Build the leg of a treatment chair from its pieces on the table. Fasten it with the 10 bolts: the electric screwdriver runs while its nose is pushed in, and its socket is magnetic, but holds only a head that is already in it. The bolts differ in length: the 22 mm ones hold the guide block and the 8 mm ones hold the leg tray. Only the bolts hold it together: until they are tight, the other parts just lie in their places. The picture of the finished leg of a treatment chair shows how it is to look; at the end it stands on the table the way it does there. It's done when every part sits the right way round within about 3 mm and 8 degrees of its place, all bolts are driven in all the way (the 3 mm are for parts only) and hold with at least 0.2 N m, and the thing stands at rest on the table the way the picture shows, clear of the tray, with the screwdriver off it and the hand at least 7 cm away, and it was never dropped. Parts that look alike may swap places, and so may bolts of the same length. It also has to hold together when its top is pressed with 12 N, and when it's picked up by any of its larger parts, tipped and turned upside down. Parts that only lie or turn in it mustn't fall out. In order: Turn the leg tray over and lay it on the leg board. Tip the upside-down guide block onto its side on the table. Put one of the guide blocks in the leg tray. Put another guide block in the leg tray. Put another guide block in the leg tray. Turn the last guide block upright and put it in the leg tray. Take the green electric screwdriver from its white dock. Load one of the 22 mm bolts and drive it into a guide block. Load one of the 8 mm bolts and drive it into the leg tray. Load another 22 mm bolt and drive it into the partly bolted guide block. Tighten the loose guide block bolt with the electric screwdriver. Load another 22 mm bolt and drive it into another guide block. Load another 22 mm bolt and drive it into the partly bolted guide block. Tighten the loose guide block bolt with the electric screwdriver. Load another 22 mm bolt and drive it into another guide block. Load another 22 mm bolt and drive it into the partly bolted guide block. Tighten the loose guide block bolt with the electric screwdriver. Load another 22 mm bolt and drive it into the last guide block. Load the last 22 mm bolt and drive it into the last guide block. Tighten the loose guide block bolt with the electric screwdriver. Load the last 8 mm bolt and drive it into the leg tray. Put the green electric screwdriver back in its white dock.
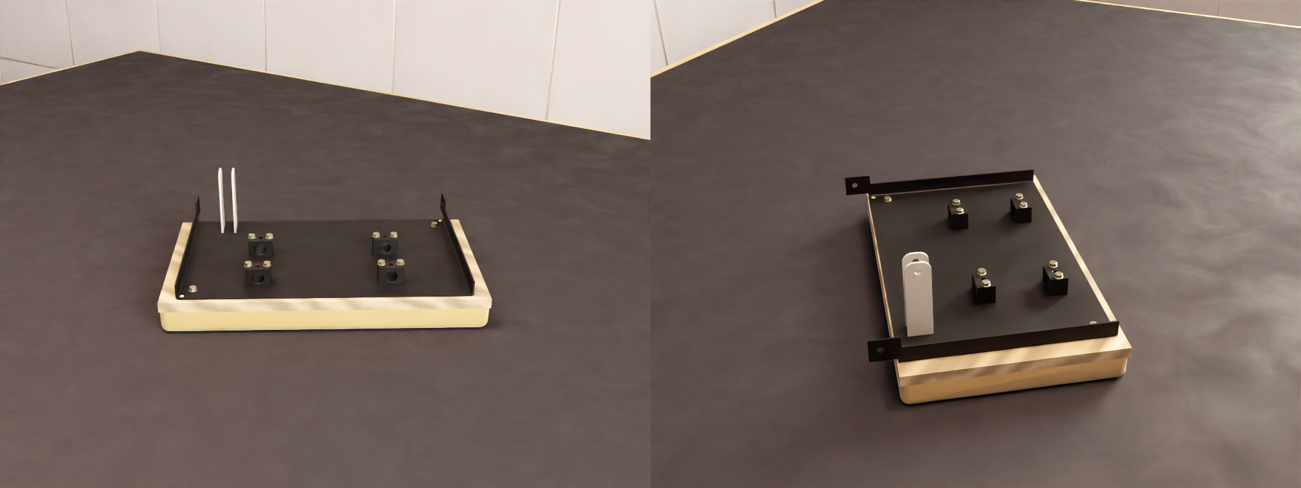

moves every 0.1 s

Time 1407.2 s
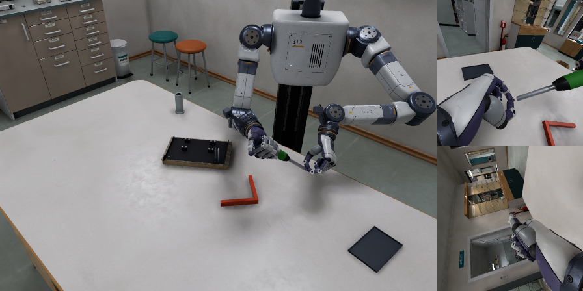C536 R537638442554441441470553420000t554600578i522535561m506528562r489529567l472540574e520694563 L570683461431567471459496591000t518460606i520448608m506455562r490457556l478458551e675652512

L496496499
L498497499
L498498500
L498498501
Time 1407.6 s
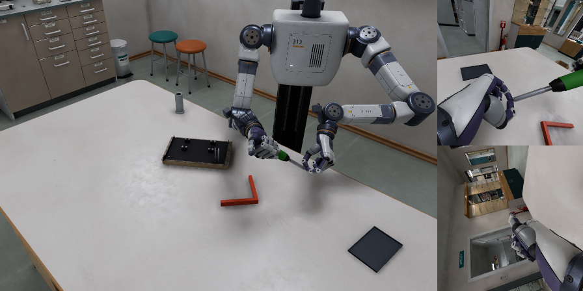C536 R537638442554441441470553420000t554600578i522535561m506528562r489529567l472540574e520694563 L569682461431567471458496591000t518460606i520448608m506455562r490457556l478458551e673652511

L499499501499501499500
L500499501498503499500
L500499500496506498500
L500499499494508498500
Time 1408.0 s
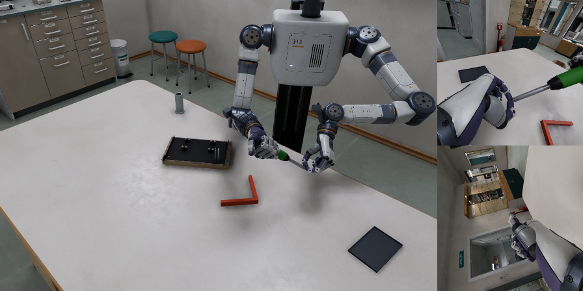C536 R537638442554441441471553420000t554600578i522535561m506528562r489529567l472540574e520693563 L569682461431567473463500593000t518460606i519448608m506455562r490457556l478458551e674652511

L500500499494508498500i501505497
L500500499494507498500e507494500
hold
L500499499498502499500
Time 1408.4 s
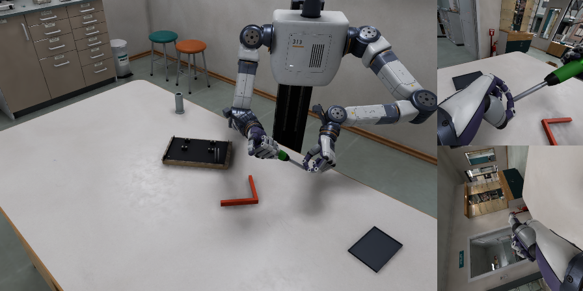C536 R537638442554441441470553420000t554600578i522535561m506528562r489529567l472540574e520694563 L569682460430567474470507595000t518461606i520448608m506455562r490457556l478458551e676650512

L500500500
L501500500
R501500500 L502501501
L504503501
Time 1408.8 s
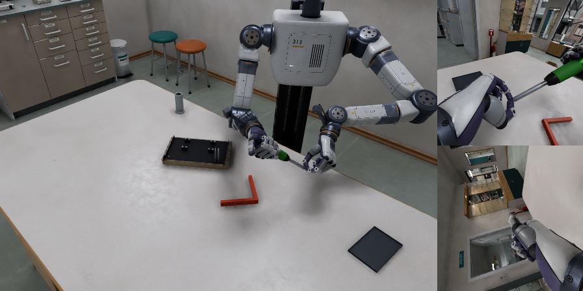C536 R537638442554441441471553420000t554600578i522535561m506528562r489529567l472540574e520694563 L569682460431567474471507595000t518461606i520448608m506455562r490457556l478458551e677650512

L504504501
L504504502i500504497
hold
L501500501t500495498i500504498
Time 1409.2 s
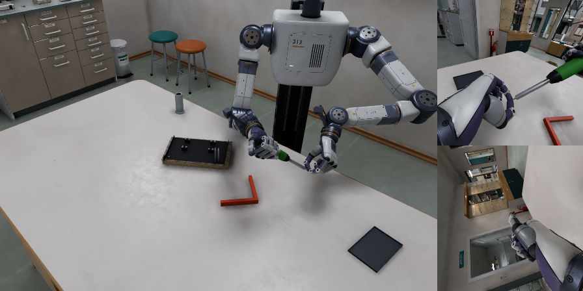C536 R537638442554441441471553420000t554600578i522535561m506528562r489529567l472540574e520694563 L570683461431567474471507595000t518460606i520450607m506455562r490457556l478458551e678650513

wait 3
R500499500
hold
Lt501496498i501503498m500500501
Lt500501499i500498499m500502503r500502502l501502502
Lt500506501i499491500m500500506r500502507l501502506
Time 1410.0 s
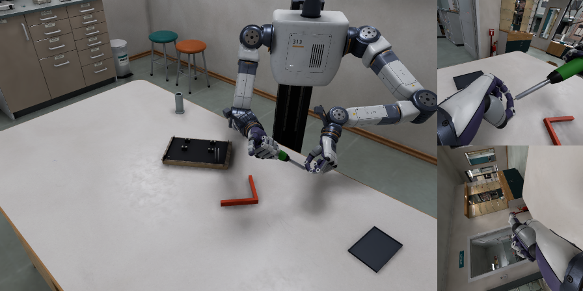C536 R537638442554441441470553420000t554600578i522535561m506528562r489529567l472540574e520694563 L570683461431567474471507595000t518459606i520449607m506456564r490459557l479459552e678650513

Lt500508500i499489500m500500508r500502506l501502507
Li499491501m500500507
Lt500504500i499496501m500499504r500500502l500501504
Lm500500504r500500502l500500502
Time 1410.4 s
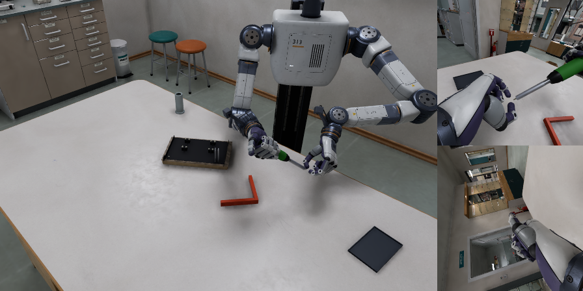C536 R537638442554441441470553420000t554600578i522535561m506528562r489529567l472540574e520694563 L570683461431567474471507595005t518467606i518439608m506456572r490460563l479461558e678650513

Lm500500502r500500502l500500501
Lr500500502
L501501500r500500502
hold
hold
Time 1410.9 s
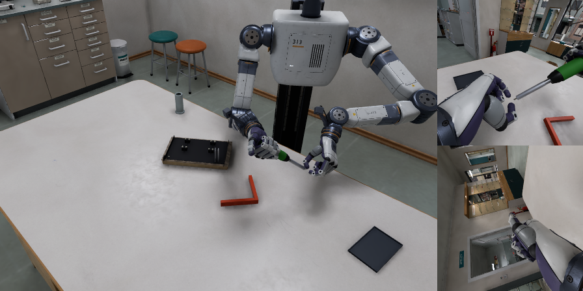C536 R537638442554441441470553420000t554600578i522535561m506528562r489529567l472540574e520694563 L571683461431567474471507595006t518468607i518438608m506456574r490460566l479461559e678650513

hold
hold
hold
hold
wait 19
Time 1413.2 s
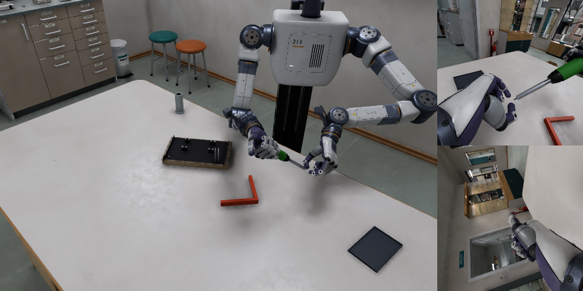C536 R537638442554441441470553420000t554600578i522535561m506528562r489529567l472540574e520694563 L571683461431567474471507595006t518468607i518438608m506456574r490460566l479461559e678650513

hold
hold
hold
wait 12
R498498500501500500500e495499500 L501499501
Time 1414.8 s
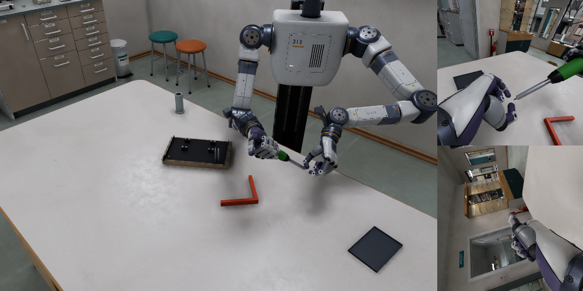C536 R537638442554441441470553420000t554600578i522535561m506528562r489529567l472540574e520694563 L571683461431567474471507595006t518468607i518438608m506456574r490460566l479461559e678650513

R495497501 L504497502
R489501506504497503500e470495504 L507495502
R484510515508492508500 L511493503
R480518526510487512500 L512493504
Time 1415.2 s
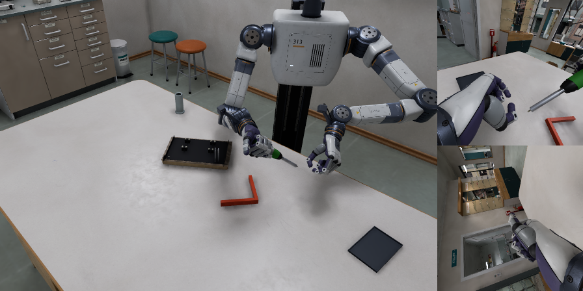C536 R533641446562448441472556422000t554600578i522535561m506528562r489529567l472540574e509692565 L574681462431567474471507595006t518468607i518438608m506456574r490460566l479461559e681649513

R481520537510483514500 L511493504500501499500
R485518545508480515500 L516492502501503496500t499512500i499489500
R489515550505477515500e426460538 L527488500501505491500t498515501i498485499
R492510552502477513500 L538484499501508487500t498512500
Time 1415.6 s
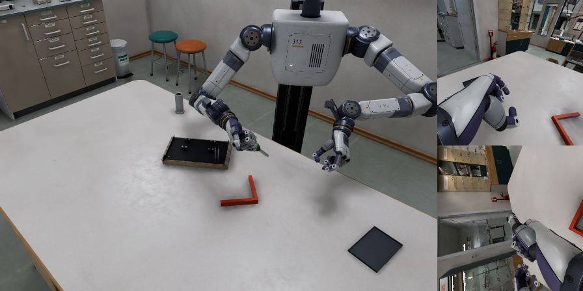C536 R528648464583467456482559421000t554600578i522535561m506528562r489529567l472540574e479680579 L582678462435572477476509597023t516479607i517427608m506456574r490460566l479461559e687644515

R494504553498477512500 L545480499501510485500t498506500e535458510
R496499553495477510500 L548478498502510484500
R496496553493476508500 L549478497502510483500
R495495554491477506500 L549479498502510483500t501501499
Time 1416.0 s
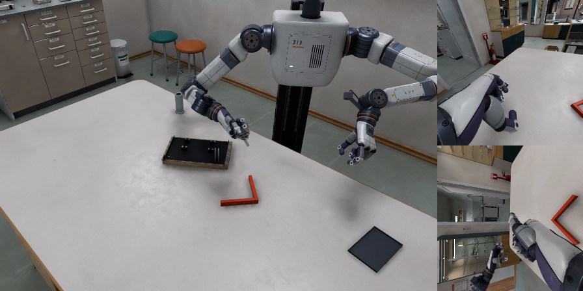C536 R527649485596476484499552415000t554600578i522535561m506528562r489529567l472540574e469674591 L601670462450585487491510599028t515482607i516423607m506456574r490460566l479461559e700629520

R495494554490477505500 L549480498502511483500e527466522
R495494554488478504500 L550480498502511483500t501501500
R494493554487478503500 L550479498502511483500
R493493553486478501500 L549479498502510483500
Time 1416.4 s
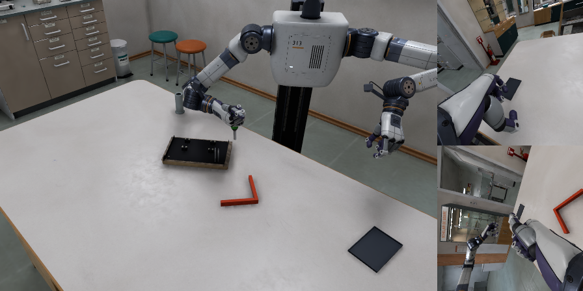C536 R525647507597481515521539410000t554600578i522535561m506528562r489529567l472540574e470675600 L621663461469595495507508599029t516483607i516423607m506456574r490460566l479461559e710618529

R493493553485478500500 L549480498501510483500e515482520
R492492552484479499500e510503512 L548481498501511483500
R491491552483479497500 L548481498502511483500
R488492552481479496500 L543483499502509484500
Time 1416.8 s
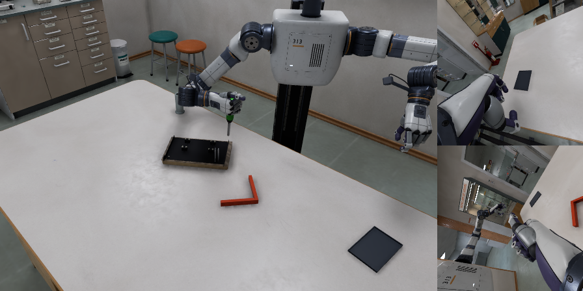C536 R522644528589485544546520413000t554600578i522535561m506528562r489529567l472540574e473676605 L641655461490599499522503597029t516483607i516423607m506456574r490460566l479461559e715613537

R485491551481479495500 L533485498501507487500
R485495546482481494500 L521491499501505492500
R488502537485484495500 L510496500500503496500
R492512524490489496500
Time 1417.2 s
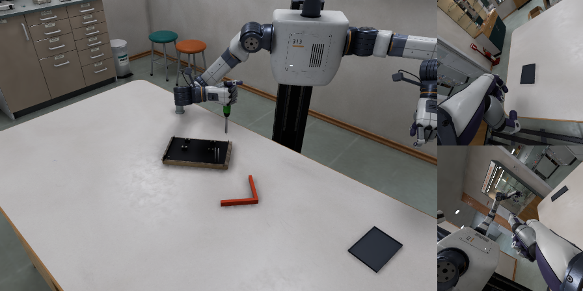C536 R516643545576492564565498424000t554600578i522535561m506528562r489529567l472540574e476679608 L648652461500600500528500596029t516483607i516423607m506456574r490460566l479461559e717611540

R496522512
R499526504
R500523501
R500514501
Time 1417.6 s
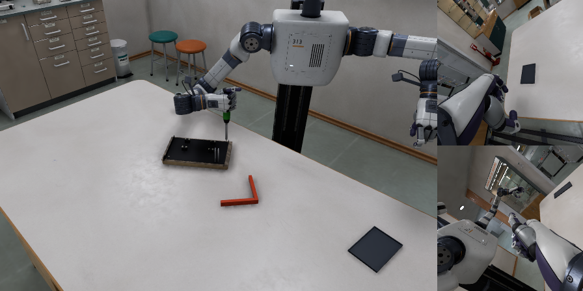C536 R516652547574491567567496426000t554600578i522535561m506528562r489529567l472540574e480681610 L648652460500600500528500596029t516483607i516423607m506456574r490460566l479461559e717611540

R500507500
hold
R500500500499500501500
hold
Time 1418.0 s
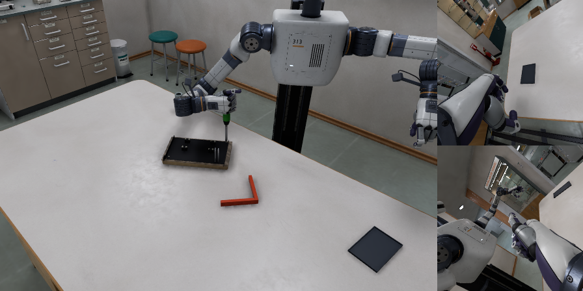C536 R516653547574492567567496426000t554600578i522535561m506528562r489529567l472540574e480681610 L648652460500600500528500596029t516483607i516423607m506456574r490460566l479461559e717611540

R500499500499500501500
hold
R500499500499500501500
hold
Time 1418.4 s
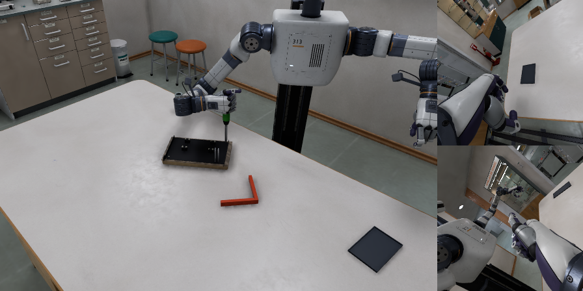C536 R516653547574493567567496426000t554600578i522535561m506528562r489529567l472540574e480681610 L648652460500600500528500596029t516483607i516423607m506456574r490460566l479461559e717611540

hold
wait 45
R500501501499500500500
R500502501499500499500
R500501500
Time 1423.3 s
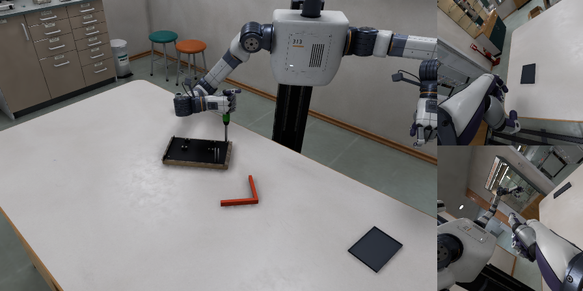C536 R516654547574492567567495426000t554600578i522535561m506528562r489529567l472540574e480681610 L648652460500600500528500596029t516483607i516423607m506456574r490460566l479461559e717611540

R501499500
hold
R501500501
hold
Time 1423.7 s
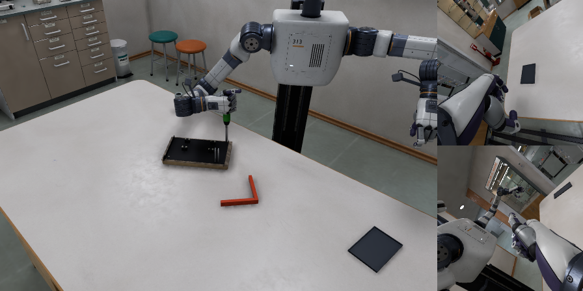C536 R516654547574492567567495426000t554600578i522535561m506528562r489529567l472540574e480682610 L648652460500600500528500596029t516483607i516423607m506456574r490460566l479461559e717611540

hold
R499500500
hold
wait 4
Re496497501
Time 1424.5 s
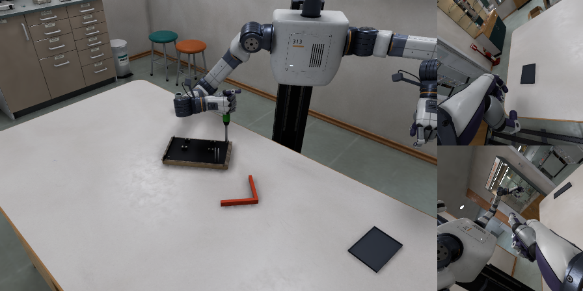C536 R516654547574492567567495426000t554600578i522535561m506528562r489529567l472540574e480682610 L648652460500600500528500596029t516483607i516423607m506456574r490460566l479461559e717611540

Le500496500
hold
hold
hold
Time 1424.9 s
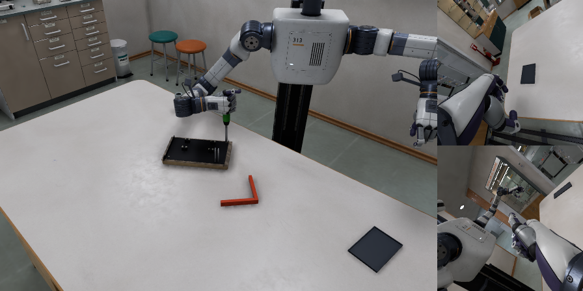C536 R516654547574492567567495426000t554600578i522535561m506528562r489529567l472540574e480680611 L648652460500600500528500596029t516483607i516423607m506456574r490460566l479461559e717610540

R500500499499500501500
R500500499499500502500
hold
hold
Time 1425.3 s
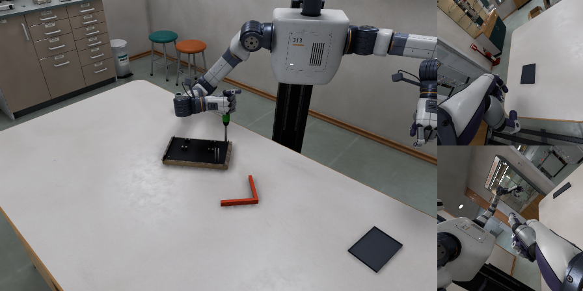C536 R516654547574494567567495426000t554600578i522535561m506528562r489529567l472540574e480680610 L648652460500600500528500596029t516483607i516423607m506456574r490460566l479461559e717610540

hold
R500500501
hold
R500500500
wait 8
R500500500500500500500
hold
R500500501
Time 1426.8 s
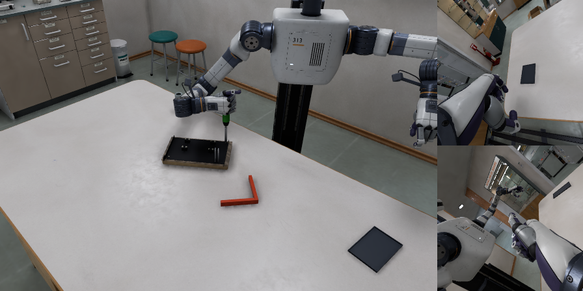C536 R515655547574493567567495426000t554600578i522535561m506528562r489529567l472540574e480680610 L648652460500600500528500596029t516483607i516423607m506456574r490460566l479461559e717610540

hold
hold
R500500501
hold
R500500500
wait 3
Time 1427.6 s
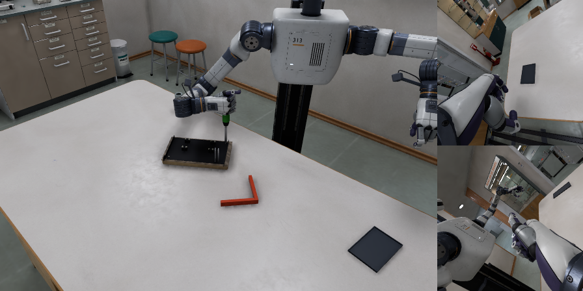C536 R515655547574493567567495426000t554600578i522535561m506528562r489529567l472540574e480680611 L648652460500600500528500596029t516483607i516423607m506456574r490460566l479461559e717610540

hold
Re496497501
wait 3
R500499500500500500500
R500500500
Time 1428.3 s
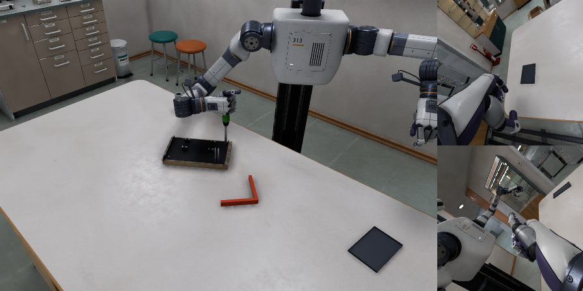C536 R515655547574493567567495426000t554600578i522535561m506528562r489529567l472540574e479679611 L648652460500600500528500596029t516483607i516423607m506456574r490460566l479461559e717610540

hold
hold
hold
hold
R500500501
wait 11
R501500499501500500500
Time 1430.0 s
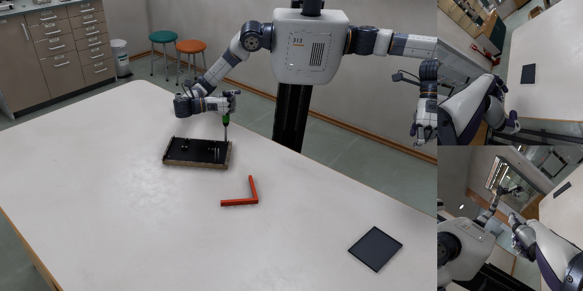C536 R515655547574493567567495426000t554600578i522535561m506528562r489529567l472540574e479679611 L648652460500600500528500596029t516483607i516423607m506456574r490460566l479461559e717610540

hold
hold
hold
R500500501
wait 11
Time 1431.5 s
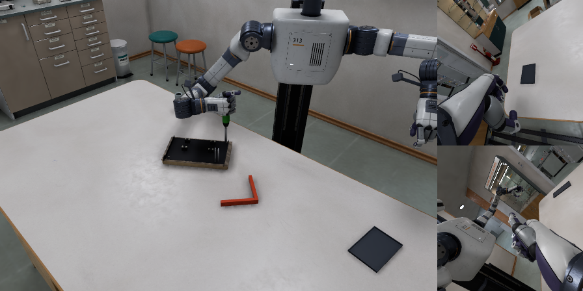C536 R515655547574492567567495426000t554600578i522535561m506528562r489529567l472540574e479679611 L648652460500600500528500596029t516483607i516423607m506456574r490460566l479461559e717610540

R500501500i500502501m500502501r500502500
R500502501501500500500
R500503501i500501499m500503496r500501495
R500504500
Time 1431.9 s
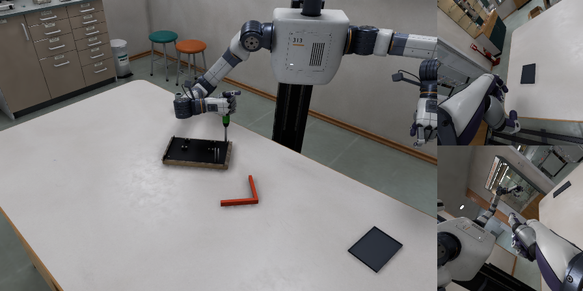C536 R515656547574492567567495426000t554600578i522536562m506528564r489530568l472541574e479679611 L648652460500600500528500596029t516483607i516423607m506456574r490460566l479461559e717610540

R500506500501500499500
R500507500
R500507500502500499500
R500507500
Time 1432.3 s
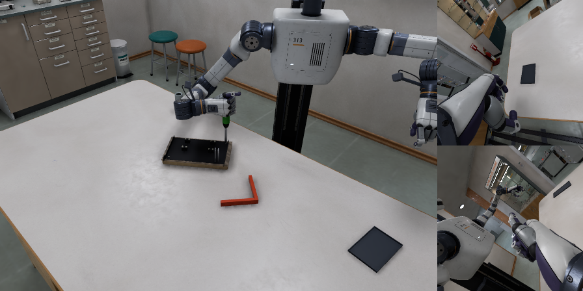C536 R515657547574493567567495426000t554600578i523535561m506528562r489529566l472540574e480680611 L648652461500600500528500596029t516483607i516423607m506456574r490460566l479461559e717610540

R500508499
hold
R499507499
hold
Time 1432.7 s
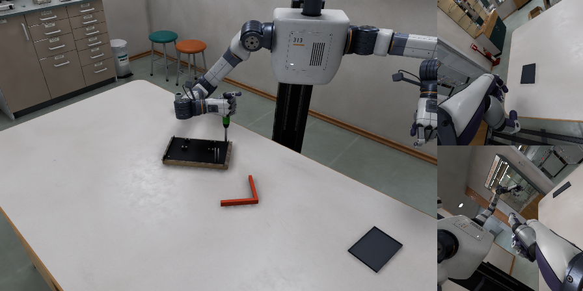C536 R516657548574495567567495426000t554600578i523535561m506528562r490529566l472540574e480680611 L648652461500600500528500596029t516483607i516423607m506456574r490460566l479461559e717610540

R498507499
hold
R499507499
hold
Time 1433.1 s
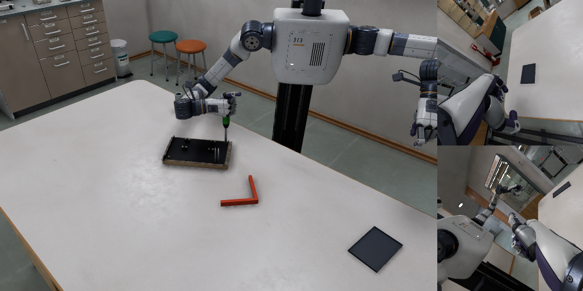C536 R516657548574495567567495426000t554600578i523535561m506528562r490529566l472540574e480680611 L649652461500600500528500596029t516483607i516423607m506456574r490460566l479461559e717610540

hold
hold
R498507498
hold
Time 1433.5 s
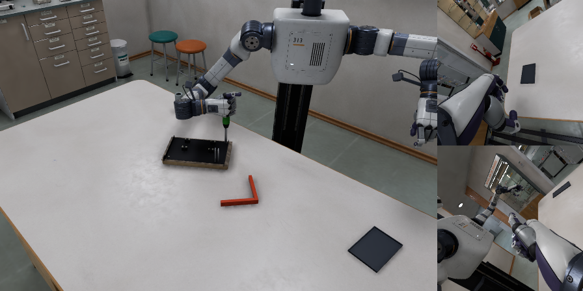C536 R516658548574495567567495426000t554600578i523535561m506528562r490529566l472540574e480680611 L648652461500600500528500596029t516483607i516423607m506456574r490460566l479461559e717610540

hold
R499507499
hold
R499507499
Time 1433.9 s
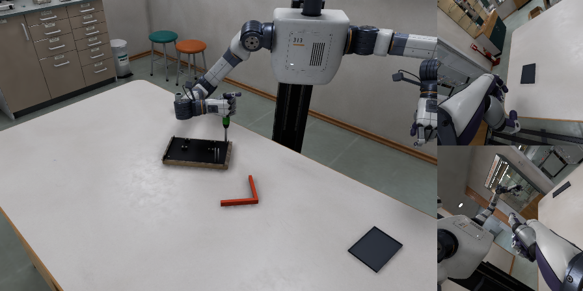C536 R516658548574495567567495426000t554600578i523535561m506528562r490529566l472540574e480680611 L648652461500600500528500596029t516483607i516423607m506456574r490460566l479461559e717610540

hold
hold
hold
R499507498
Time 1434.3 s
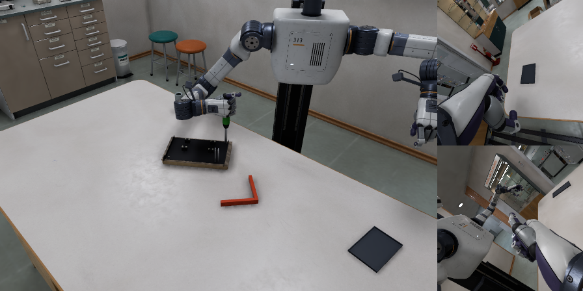C536 R516658548574495567567495426000t554600578i523535561m506528562r490529566l472540574e480680611 L648652461500600500528500596029t516483607i516423607m506456574r490460566l479461559e717610540

hold
R499508499
hold
Rm499504497
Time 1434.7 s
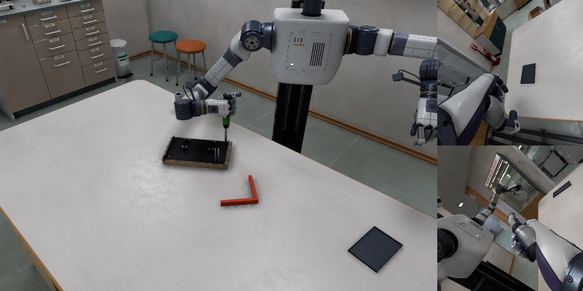C536 R516658548573495568568494427000t554600578i523535561m506528562r490529566l472540574e480680611 L649652461500600500528500596029t516483607i516423607m506456574r490460566l479461559e717610540

R498507498505501497500
hold
hold
hold
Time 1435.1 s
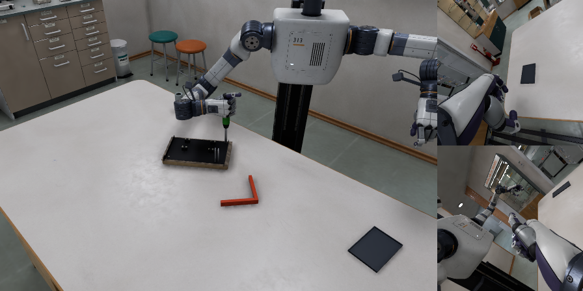C536 R516658547574495567567495426000t554600578i523535561m506528562r490529566l472540574e480680611 L648652461500600500528500596029t516483607i516423607m506456574r490460566l479461559e717610540

hold
hold
hold
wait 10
R495501499504500498500
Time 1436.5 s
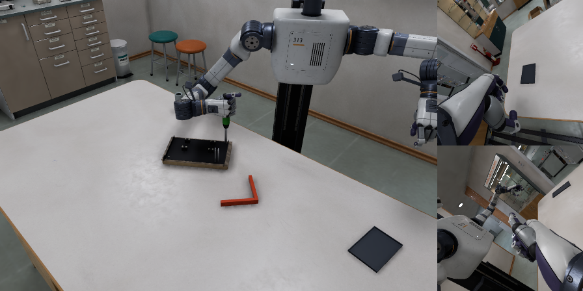C536 R516658547574495567567495426000t554600578i523535561m506528562r490529566l472540574e480680611 L649652461500600500528500596029t516483607i516423607m506456574r490460566l479461559e717610540

R492494499503500498500
R491492499
R494495500502501499500
R500496500
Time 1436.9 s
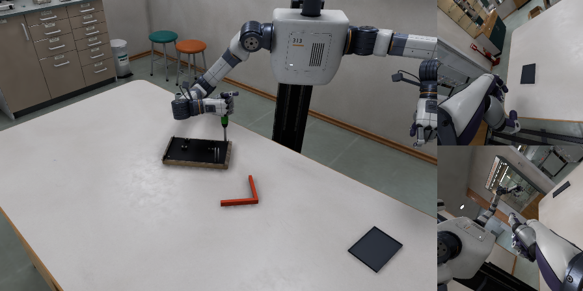C536 R513656547573492567567495426000t554600578i523535561m505528562r489529566l472541574e479679611 L648652460500600500528500596029t516483607i516423607m506456574r490460566l479461559e717610540

R506496501
R507495500
R504496500
R501495499
